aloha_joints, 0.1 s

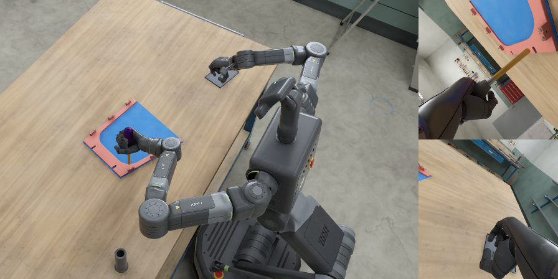R joints 59 85 -51 127 52 -72 68, 451 -381 94, 5 3 -100, 93 -36 3, 7, tips 17 29 105, 18 60 106, 6 43 70, -10 40 62, -21 39 57. L joints 100 46 -101 121 4 -83 4, 596 227 195, 69 72 -10, -70 69 17, 0, tips 36 -63 103, 20 -36 70, 5 -35 71, -9 -30 66, -21 -29 65. Torso joints 188. Base. Camera 1 1030 1631, 17 -57 -80, -89 -44 12
[1.743, 0.796, -1.769, 2.112, 0.078, -1.457, 0.075, 0.00, 0.036, -0.063, 0.103, 0.020, -0.036, 0.070, 0.005, -0.035, 0.071, -0.009, -0.030, 0.066, -0.021, -0.029, 0.065, 1.026, 1.477, -0.891, 2.223, 0.903, -1.259, 1.195, 0.07, 0.017, 0.029, 0.105, 0.018, 0.060, 0.106, 0.006, 0.043, 0.070, -0.010, 0.040, 0.062, -0.021, 0.039, 0.057, 0.188, 0.000, 0.000, 0.000]

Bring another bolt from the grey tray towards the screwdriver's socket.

[1.743, 0.797, -1.766, 2.112, 0.084, -1.455, 0.077, 0.00, 0.034, -0.065, 0.102, 0.021, -0.044, 0.056, 0.006, -0.045, 0.054, -0.011, -0.043, 0.053, -0.021, -0.039, 0.047, 1.001, 1.464, -0.928, 2.230, 0.779, -1.368, 1.498, 0.09, 0.017, 0.030, 0.107, 0.018, 0.064, 0.107, 0.006, 0.044, 0.072, -0.010, 0.040, 0.064, -0.020, 0.039, 0.058, 0.189, 0.000, 0.000, 0.000]
